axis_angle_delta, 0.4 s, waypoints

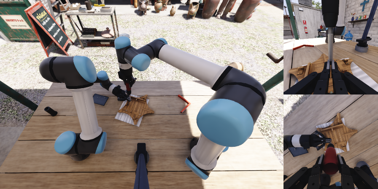R 408 88 298, -2 1 -100, -57 -82 1, 34. L 416 104 96, -57 -82 -7, -82 58 1, 3. Camera -87 -1 855, 59 0 -81, -1 -100 0

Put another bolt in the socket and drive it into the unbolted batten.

right position: 0.0 0.0 0.2; rotation: -0.25 -0.96 -0.07 0.9; gripper: 0.0
left position: 0.0 0.0 0.1; rotation: 0.06 -0.95 -0.31 0.3; gripper: 0.2
